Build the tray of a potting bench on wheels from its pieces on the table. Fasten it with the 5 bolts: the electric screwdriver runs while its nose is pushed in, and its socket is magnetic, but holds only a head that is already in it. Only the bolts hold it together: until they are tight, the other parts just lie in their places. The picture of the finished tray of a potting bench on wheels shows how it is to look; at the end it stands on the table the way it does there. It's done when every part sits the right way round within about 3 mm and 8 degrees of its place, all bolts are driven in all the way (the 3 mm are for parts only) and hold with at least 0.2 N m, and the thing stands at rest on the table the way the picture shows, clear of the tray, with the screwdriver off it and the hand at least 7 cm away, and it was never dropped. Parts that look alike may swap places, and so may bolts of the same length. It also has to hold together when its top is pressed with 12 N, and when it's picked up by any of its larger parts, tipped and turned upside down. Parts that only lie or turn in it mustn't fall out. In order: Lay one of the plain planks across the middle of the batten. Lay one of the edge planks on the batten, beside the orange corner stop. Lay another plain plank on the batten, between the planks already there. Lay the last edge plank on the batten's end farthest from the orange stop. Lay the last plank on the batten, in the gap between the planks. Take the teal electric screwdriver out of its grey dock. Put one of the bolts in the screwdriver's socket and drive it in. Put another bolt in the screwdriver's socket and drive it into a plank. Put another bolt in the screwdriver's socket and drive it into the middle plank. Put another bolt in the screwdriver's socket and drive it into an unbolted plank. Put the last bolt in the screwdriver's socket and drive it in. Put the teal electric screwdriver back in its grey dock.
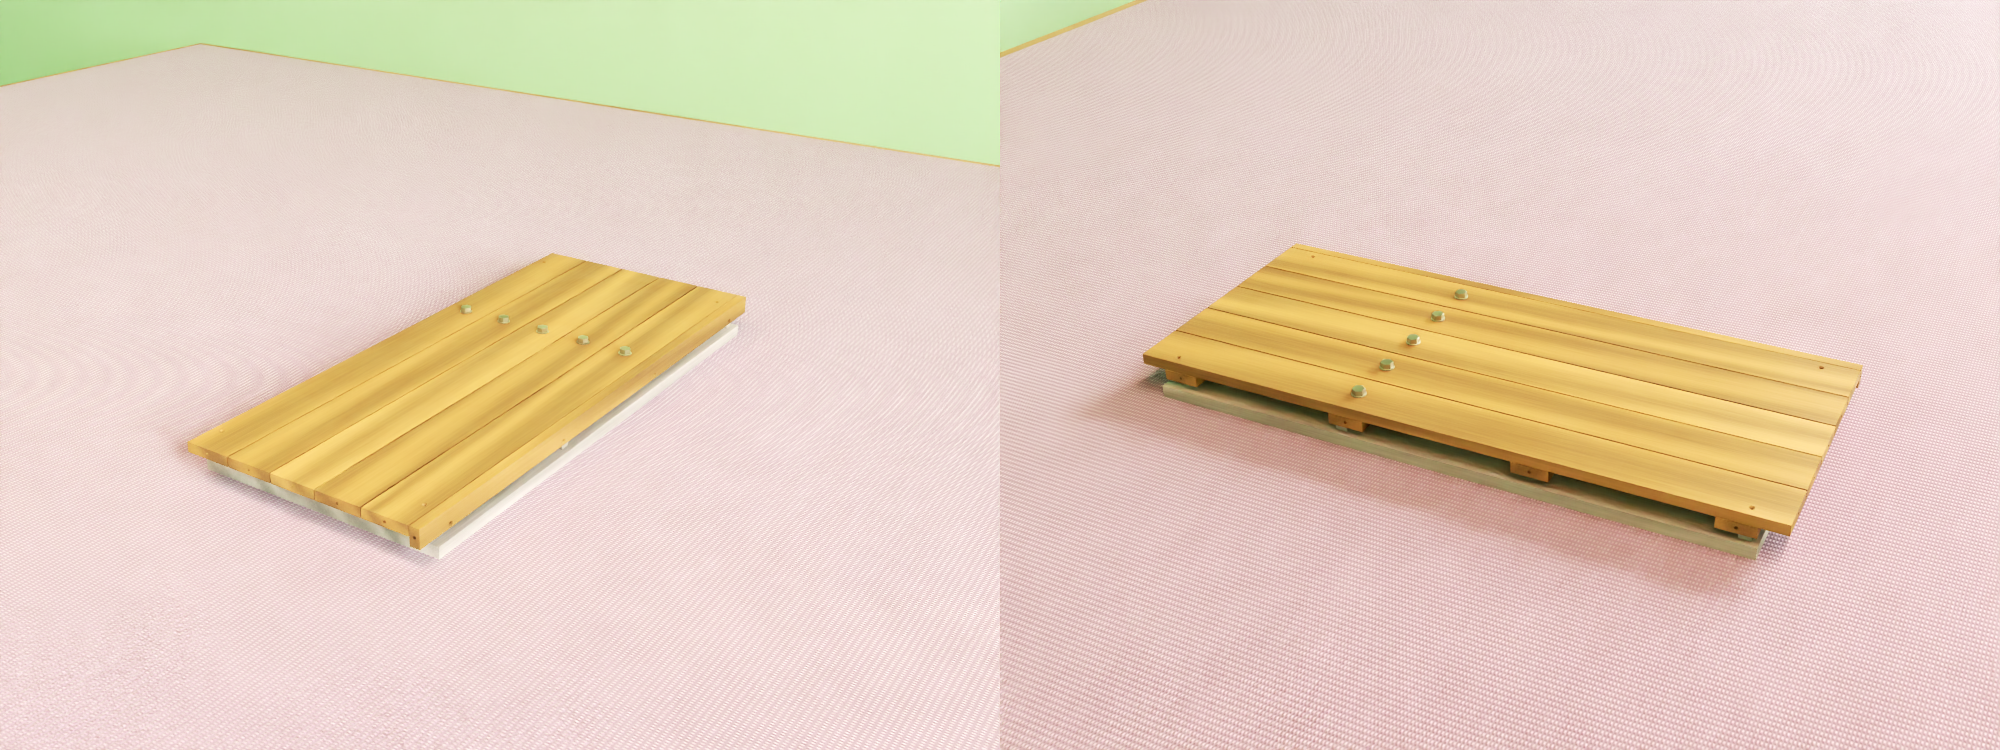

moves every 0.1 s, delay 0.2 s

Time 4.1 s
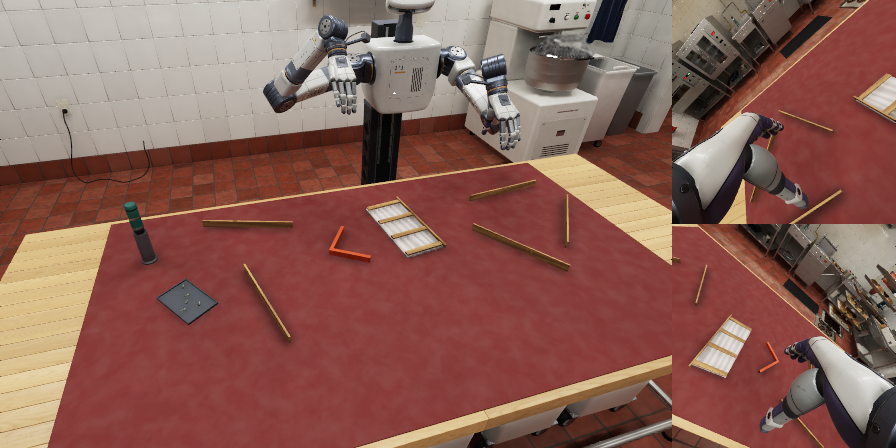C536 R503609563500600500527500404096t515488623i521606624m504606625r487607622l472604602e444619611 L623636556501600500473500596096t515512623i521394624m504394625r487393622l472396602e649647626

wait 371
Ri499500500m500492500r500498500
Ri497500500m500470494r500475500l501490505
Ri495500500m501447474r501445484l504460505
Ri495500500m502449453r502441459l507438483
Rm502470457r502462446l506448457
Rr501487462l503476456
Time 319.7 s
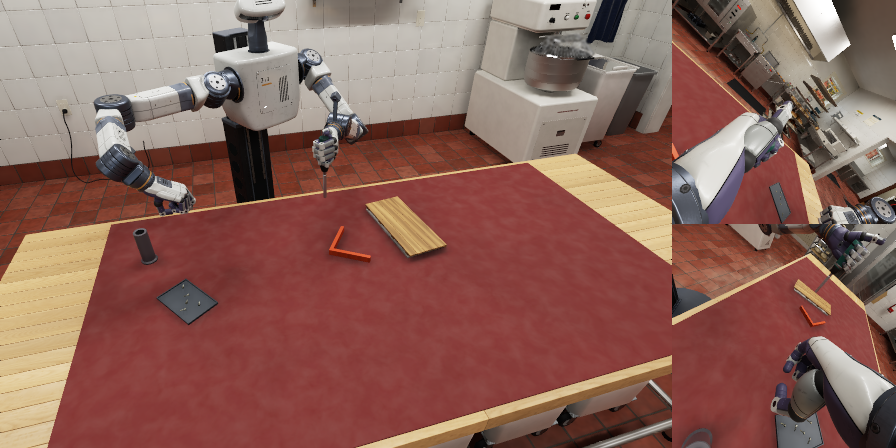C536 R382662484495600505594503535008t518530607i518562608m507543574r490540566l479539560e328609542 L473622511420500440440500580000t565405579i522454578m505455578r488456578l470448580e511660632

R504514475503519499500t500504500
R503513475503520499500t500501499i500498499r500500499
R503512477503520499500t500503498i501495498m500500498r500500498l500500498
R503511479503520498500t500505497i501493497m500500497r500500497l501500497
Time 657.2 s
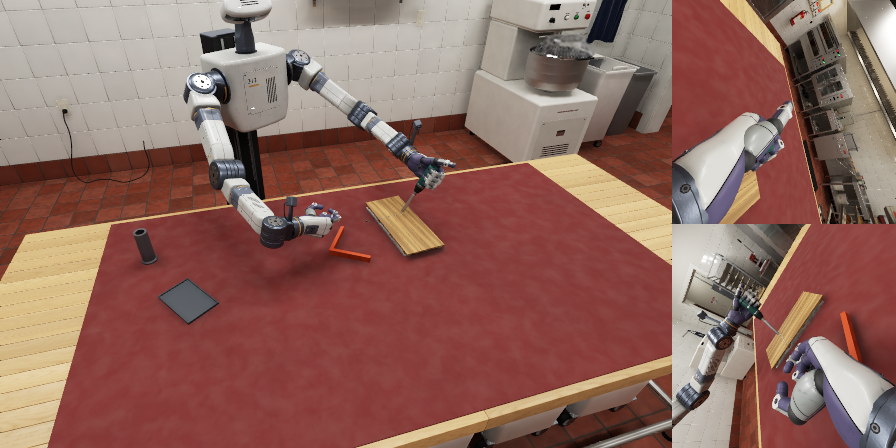C536 R487674513521507598593530478006t517532606i518562608m506543574r490540566l478539559e406659537 L569654523489496401407465511000t566405579i522456577m505459575r489461574l471455576e520653649

L498483502500500498500
L495479502500500495500
L490475502500500491500
L486471502499500488500
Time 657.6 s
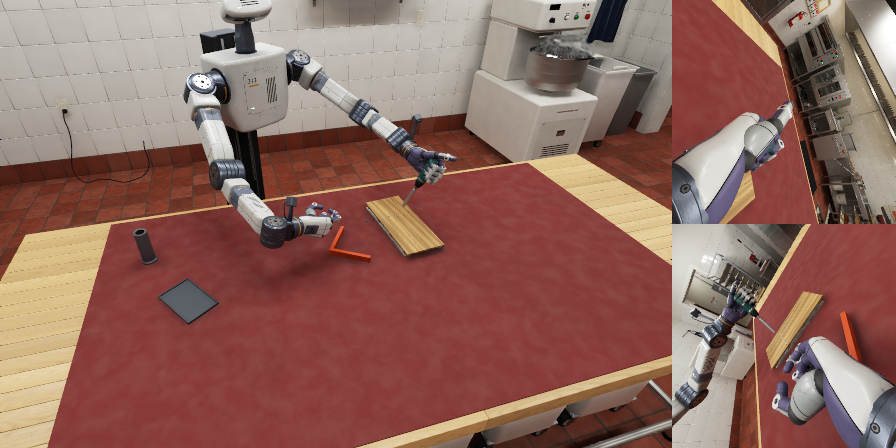C536 R487674513521507598593530478006t517532606i518562608m506543574r490540566l478539559e406658537 L569648524489496401407466511000t566405579i522456577m505459575r489461574l471455576e522651650

L482469502499500485500
L479470501498500483500
L478471501498500483500
L479472502498500484500
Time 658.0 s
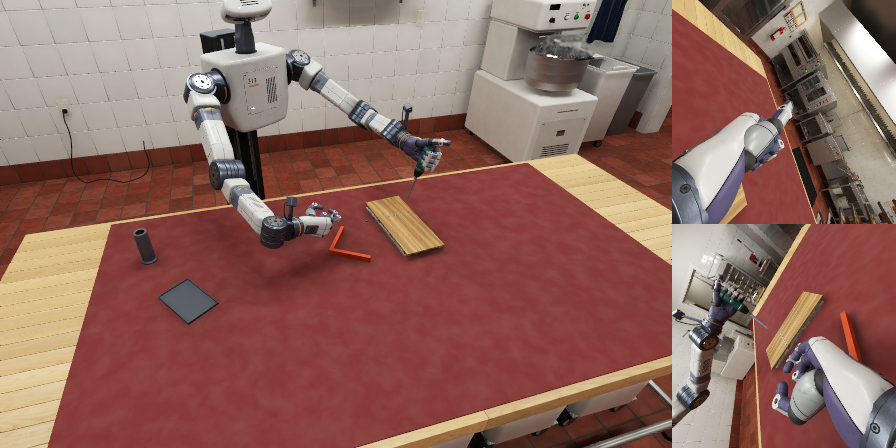C536 R487674513521507598593530478006t517532606i518562608m506543574r490540566l478539559e406658537 L563637525489496401402483512000t566405579i522456577m505459575r489461574l471455576e521653651

L480472503499500487500
L480475503499500490500e501500502
L482479502499500493500
L486485501
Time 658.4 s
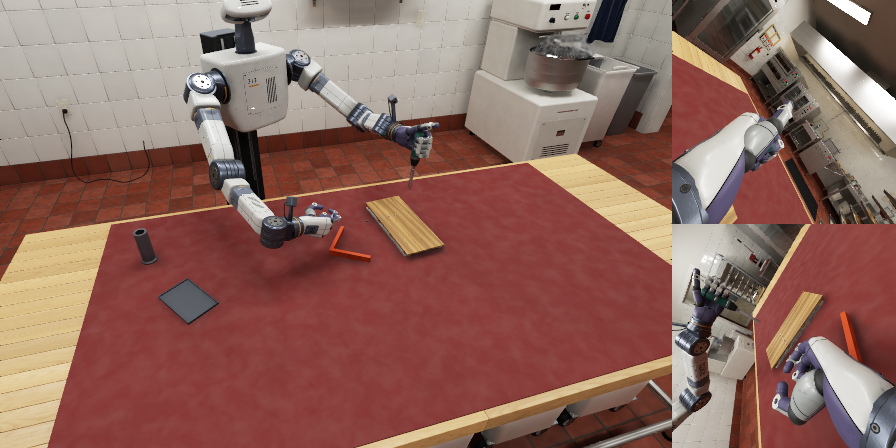C536 R487674513521507598593530478006t517532606i518562608m506543574r490540566l478539559e406658537 L555626525488496401401503512000t566405579i522456577m505459575r489461574l471455576e519656652

L491490501
hold
hold
hold
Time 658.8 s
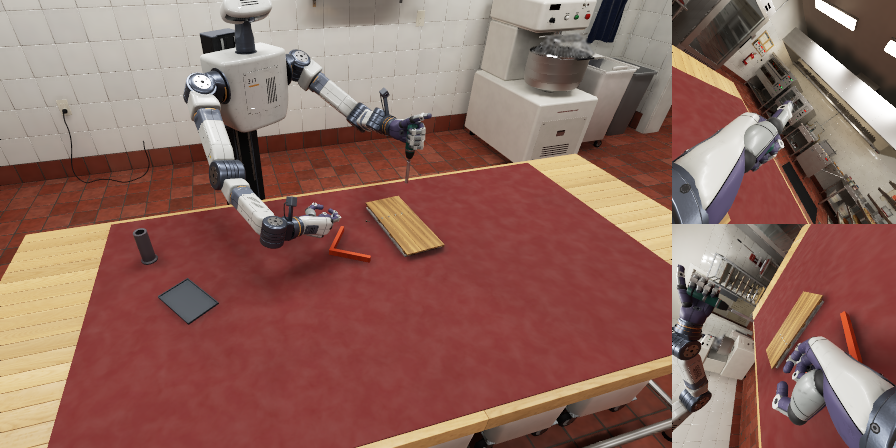C536 R487674513521507598593530478006t517532606i518562608m506543574r490540566l478539559e406659537 L550621526488495401401508512000t566405579i522456577m505459575r489461574l471455576e520656652

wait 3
R500500500t500498500i500502499
R504502503498501501500
R509503506495503502500i500501500
R514504510490505503500
R516503512485507504500
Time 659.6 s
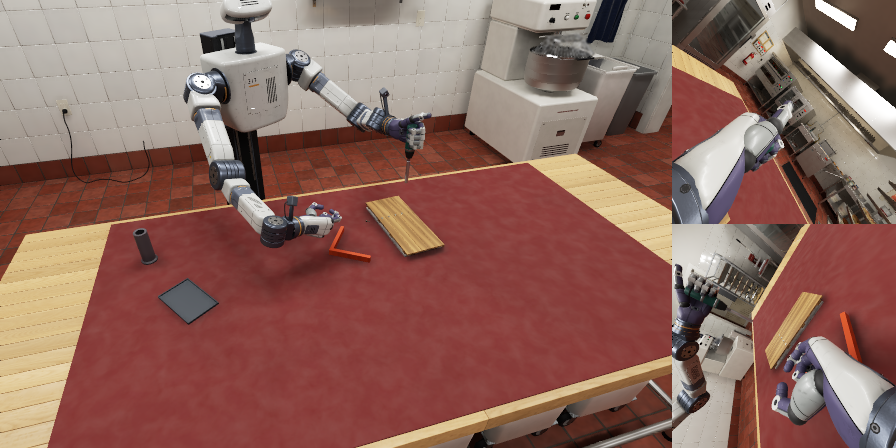C536 R488675513522509597592531477008t517531606i518564607m506543574r490540566l478539559e406659537 L550621526488495401401507512000t566405579i522456577m505459575r489461574l471455576e520656652

R517502515481510505500 L499499500
R518501516477513507500
R518501516475514509500
R519500516474515511500
